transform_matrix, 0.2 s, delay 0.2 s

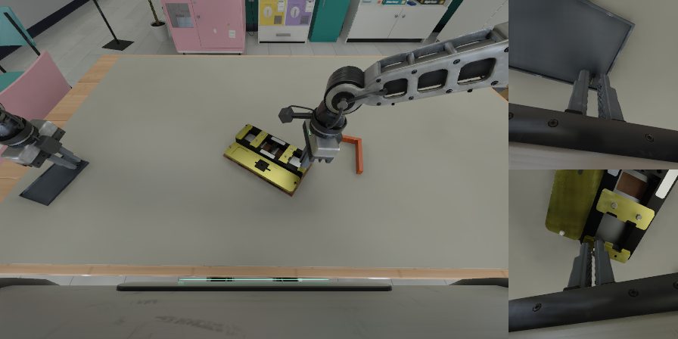R 393 -134 67, 0 10 -100, 100 -1 0, 6. L 422 536 25, 12 -3 -99, 98 -13 12, 13. Base. Head 0 57. Camera 110 0 464, 55 0 -84, 0 -100 0
right matrix: 0.007 1.000 -0.004 0.393 0.995 -0.006 0.098 -0.134 0.098 -0.005 -0.995 0.067; gripper: 0.006
left matrix: 0.137 0.984 0.116 0.422 0.990 -0.135 -0.032 0.536 -0.016 0.119 -0.993 0.025; gripper: 0.013
base: 0.000 0.000 0.000
head: 0.000 0.994

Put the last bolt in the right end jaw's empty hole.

right matrix: 0.006 1.000 -0.004 0.394 0.995 -0.006 0.099 -0.135 0.099 -0.004 -0.995 0.065; gripper: 0.000
left matrix: 0.136 0.984 0.117 0.423 0.991 -0.133 -0.031 0.535 -0.014 0.120 -0.993 0.017
